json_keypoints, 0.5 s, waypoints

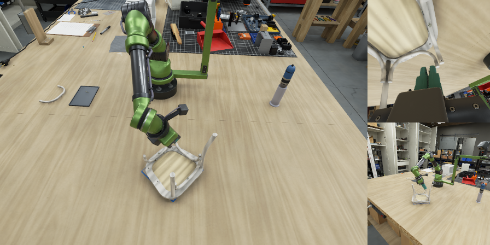R 409 87 115, -41 31 -85, -73 -68 10, 6. Camera 835 110 656, -68 1 -73, -2 100 3
{"arm": {"points": [458.7, 49.7, 217.2, 418.6, 96.2, 113.2, 399.5, 78.5, 116.0]}}

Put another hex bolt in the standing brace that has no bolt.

{"arm": {"points": [483.3, 78.3, 159.5, 437.1, 127.1, 59.5, 424.0, 112.0, 60.3]}}
